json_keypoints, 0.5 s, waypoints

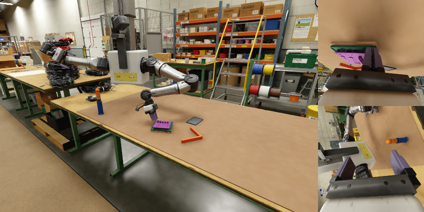R 365 -280 425, -20 84 -50, 44 -38 -82, 92. L 358 342 44, 6 35 -94, -99 15 -1, 4. Base. Camera 1393 707 537, -89 -29 -35, -30 96 -2
{"right": {"points": [389.0, -381.6, 484.6, 340.2, -259.3, 470.7, 389.5, -301.4, 379.2]}, "left": {"points": [350.7, 300.2, 156.0, 345.8, 343.4, 43.5, 369.9, 339.7, 43.7]}, "base": [0.0, 0.0, 0.000]}

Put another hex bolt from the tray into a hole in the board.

{"right": {"points": [388.8, -381.4, 484.6, 340.0, -259.0, 470.8, 389.3, -301.2, 379.2]}, "left": {"points": [350.9, 300.0, 151.9, 348.1, 343.1, 39.5, 367.8, 340.0, 39.6]}}
